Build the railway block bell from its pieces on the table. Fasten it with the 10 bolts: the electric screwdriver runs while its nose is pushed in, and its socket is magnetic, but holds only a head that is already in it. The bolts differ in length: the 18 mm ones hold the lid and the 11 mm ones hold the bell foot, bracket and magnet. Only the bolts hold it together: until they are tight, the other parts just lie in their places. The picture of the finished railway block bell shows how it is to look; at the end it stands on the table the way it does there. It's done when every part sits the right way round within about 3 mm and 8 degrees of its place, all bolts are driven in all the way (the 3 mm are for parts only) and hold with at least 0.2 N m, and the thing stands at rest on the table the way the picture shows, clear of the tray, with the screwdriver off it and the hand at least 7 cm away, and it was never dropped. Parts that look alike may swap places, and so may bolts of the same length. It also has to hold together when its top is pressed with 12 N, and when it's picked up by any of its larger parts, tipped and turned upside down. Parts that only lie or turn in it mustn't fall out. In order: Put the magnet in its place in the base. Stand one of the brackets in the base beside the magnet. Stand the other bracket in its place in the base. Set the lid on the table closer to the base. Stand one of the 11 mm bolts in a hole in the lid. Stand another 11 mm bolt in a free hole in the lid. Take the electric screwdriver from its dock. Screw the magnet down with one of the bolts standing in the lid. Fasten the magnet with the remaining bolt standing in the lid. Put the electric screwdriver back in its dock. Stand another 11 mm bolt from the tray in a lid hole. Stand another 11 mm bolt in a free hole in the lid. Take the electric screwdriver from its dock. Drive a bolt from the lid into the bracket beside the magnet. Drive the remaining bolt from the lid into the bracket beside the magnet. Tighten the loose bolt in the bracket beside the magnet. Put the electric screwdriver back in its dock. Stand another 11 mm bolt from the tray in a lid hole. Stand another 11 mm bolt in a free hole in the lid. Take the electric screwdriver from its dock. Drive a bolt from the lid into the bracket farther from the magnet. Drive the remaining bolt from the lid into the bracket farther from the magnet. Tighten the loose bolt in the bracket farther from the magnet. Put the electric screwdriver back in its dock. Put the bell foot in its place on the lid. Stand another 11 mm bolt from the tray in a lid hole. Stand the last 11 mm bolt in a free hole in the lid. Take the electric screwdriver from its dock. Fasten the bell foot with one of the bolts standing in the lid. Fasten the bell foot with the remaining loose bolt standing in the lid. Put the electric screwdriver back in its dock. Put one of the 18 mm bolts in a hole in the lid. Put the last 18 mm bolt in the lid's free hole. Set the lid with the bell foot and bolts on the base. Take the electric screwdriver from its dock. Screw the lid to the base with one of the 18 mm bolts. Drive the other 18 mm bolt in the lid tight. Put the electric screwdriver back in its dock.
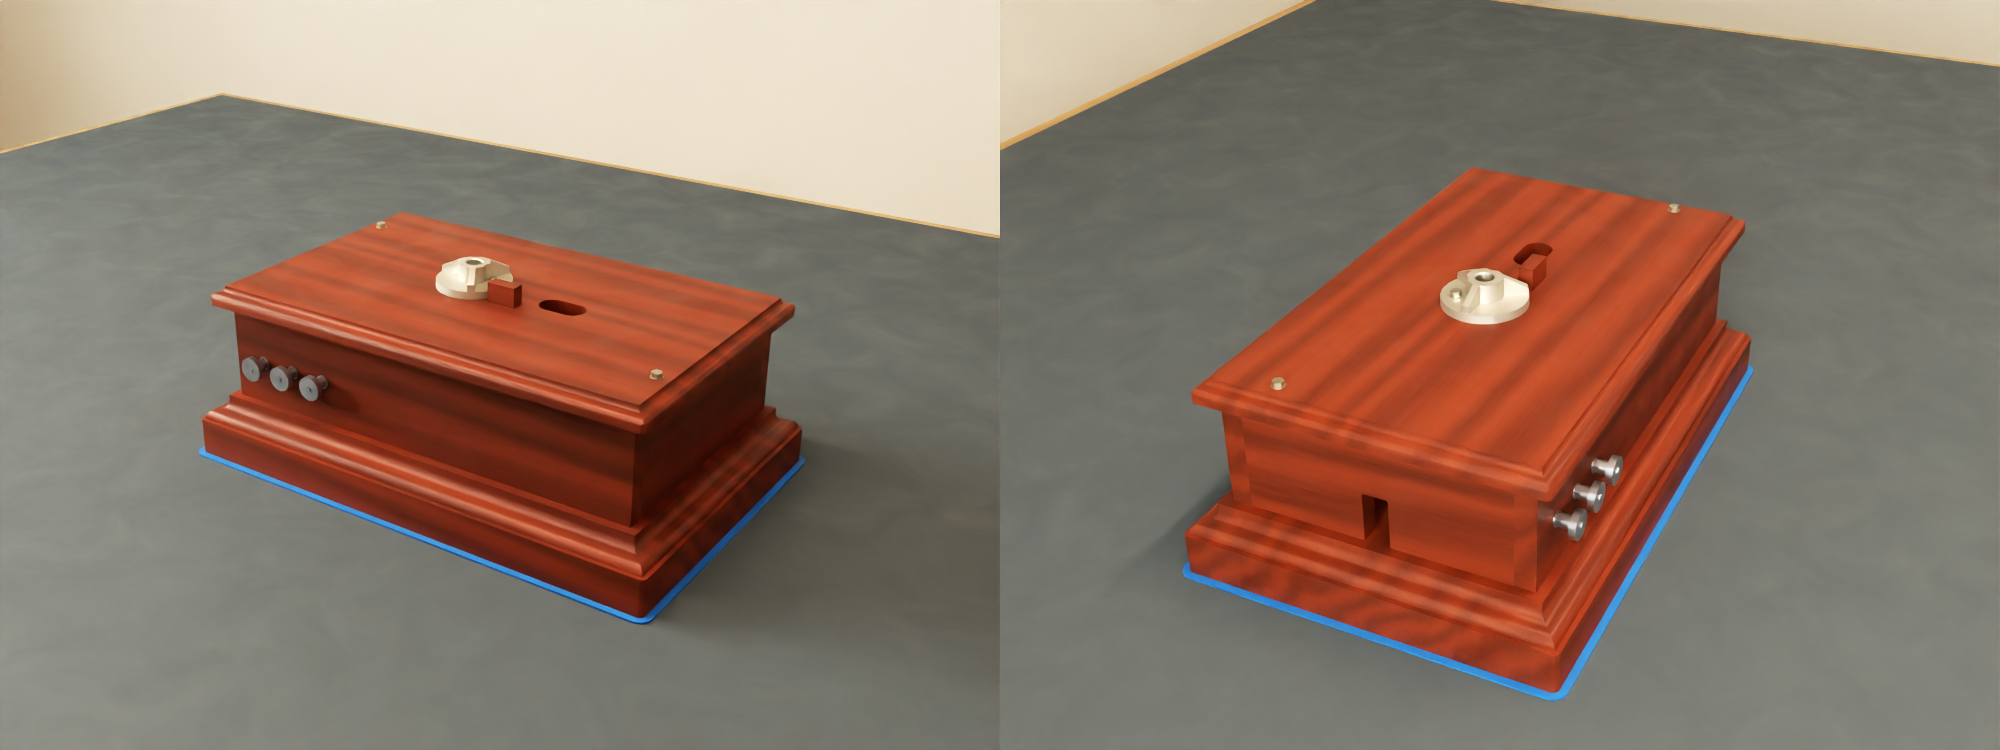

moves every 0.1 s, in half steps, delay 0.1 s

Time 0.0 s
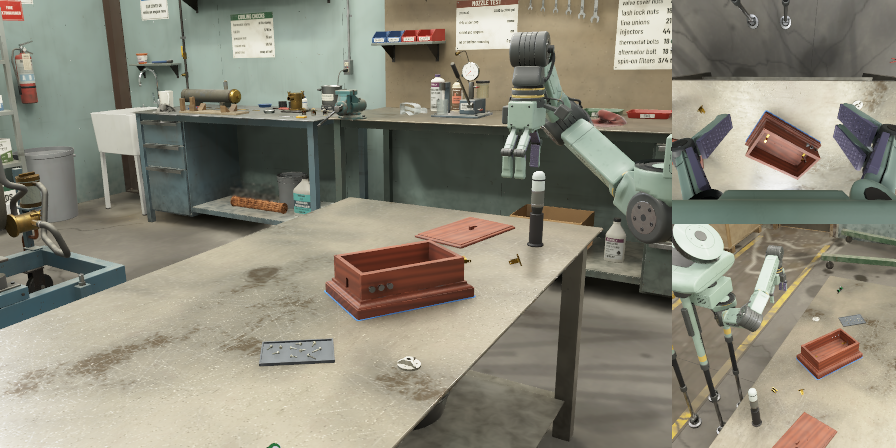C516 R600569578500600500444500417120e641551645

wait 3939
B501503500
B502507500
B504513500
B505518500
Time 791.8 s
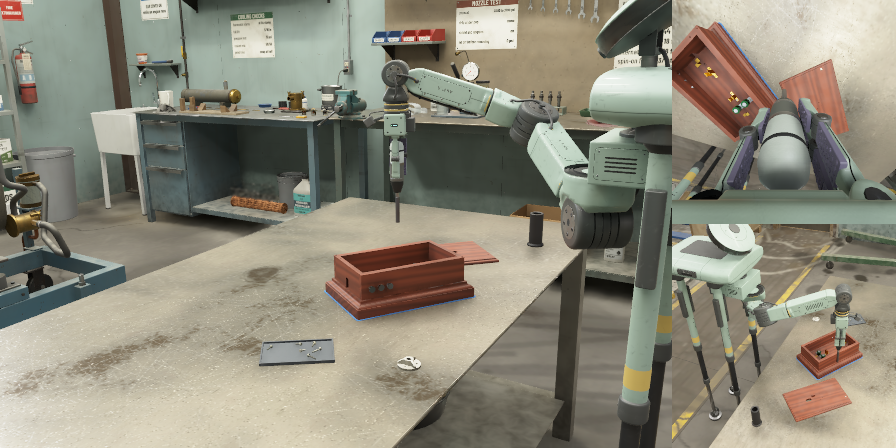C516 R541583668500600499525501597035e621553640

R493542591502528501500
R491554578502526501500
R491562567503526499500
R494560549504520500500
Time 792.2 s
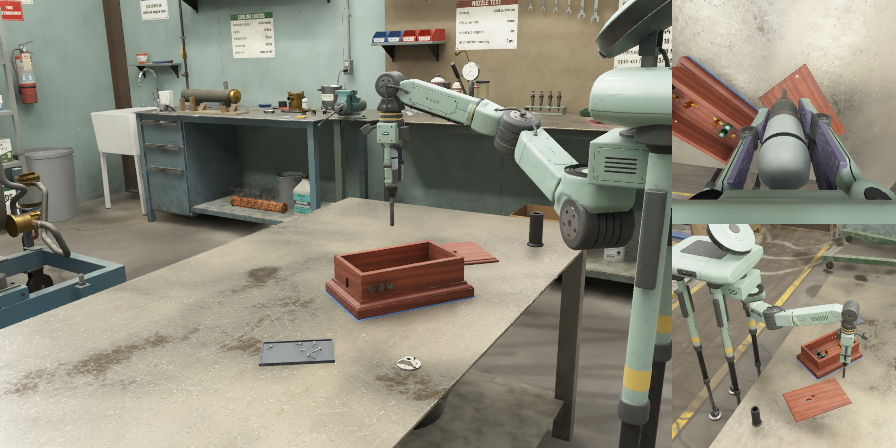C516 R539592687500600498544502590035e611558641

R496552533504514501500
R500536517502508501500
R502520507500504500500
R499510502500502500500
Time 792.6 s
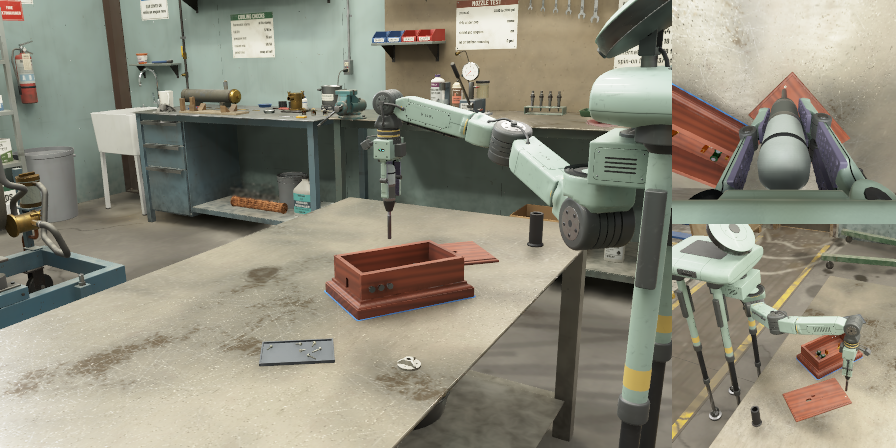C516 R538603695500600499554501584035e609564642

R500504500
R500500500
hold
hold
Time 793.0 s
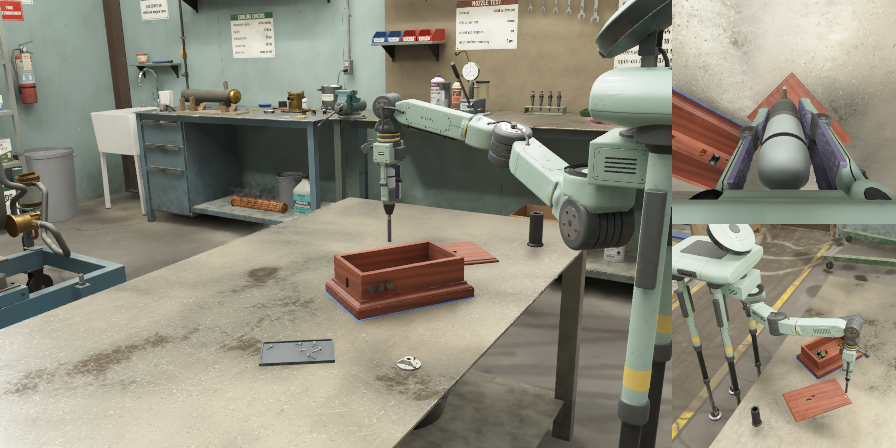C516 R538605695500600499555501584035e609565643

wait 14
R500506500
R500520500
R502530501
R503532499
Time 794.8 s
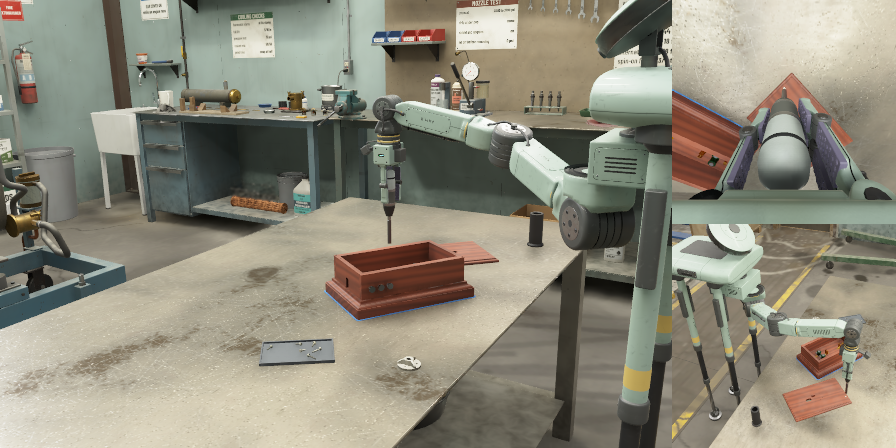C516 R538607695500600499555501584035e609566643

R500526500
R500516500
R500508500
R500510500
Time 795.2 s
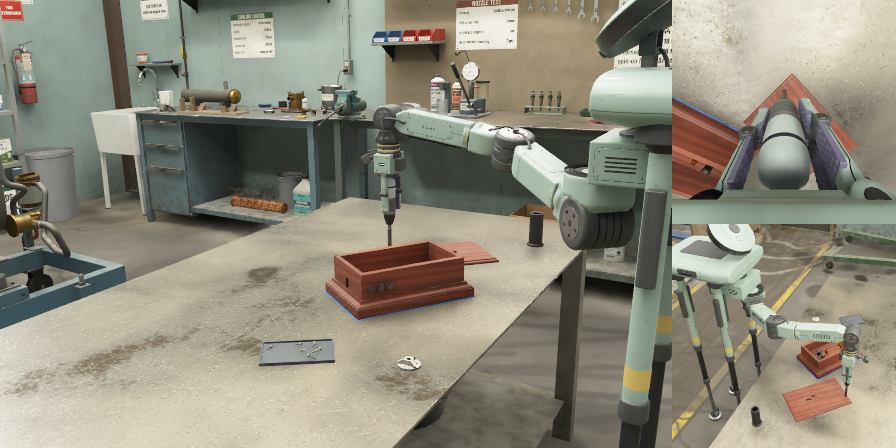C516 R538612695500600499555501584035e611568644

R500510500
hold
hold
hold
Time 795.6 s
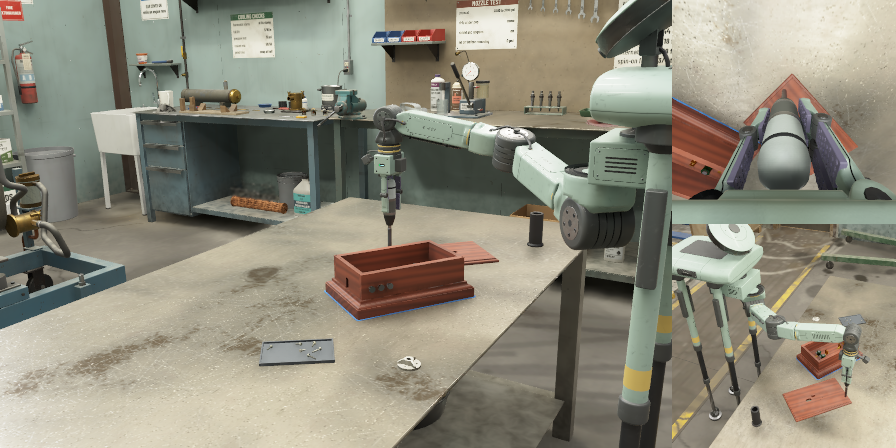C516 R538613695500600500555500584035e612569645

hold
hold
hold
hold
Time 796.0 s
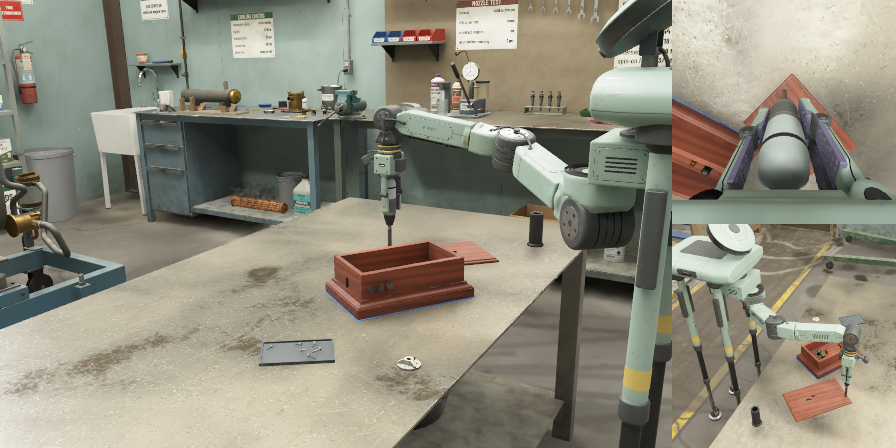C516 R538613695500600500555501584035e612569645

hold
hold
R500504500
R500500500
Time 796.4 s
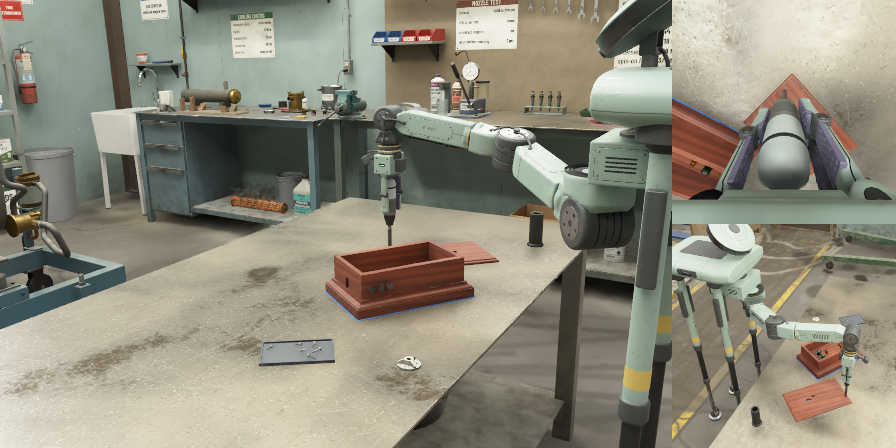C516 R538613695500600500555501584035e611569645

R500496500500492500500
R500494500500472500500
R500494500500452500500
R500494500500434500500
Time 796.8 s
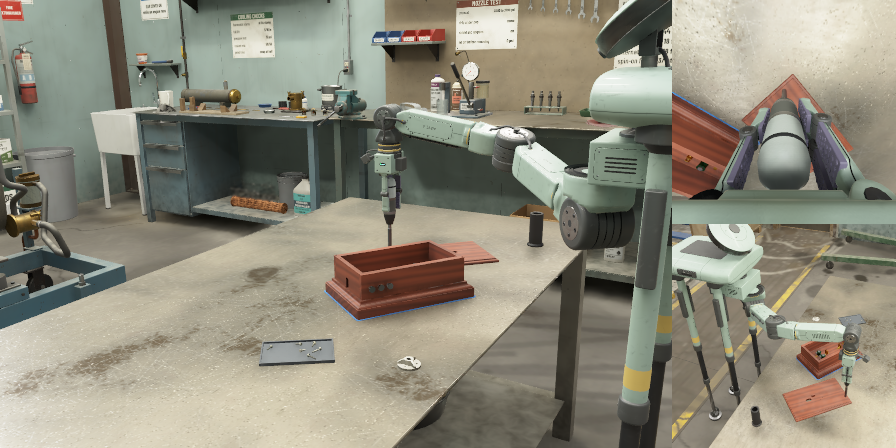C516 R538612695500600500547501588035e611568644

R501496498500434500500
R501500498500460500500
R500502500500484500500
R500506500
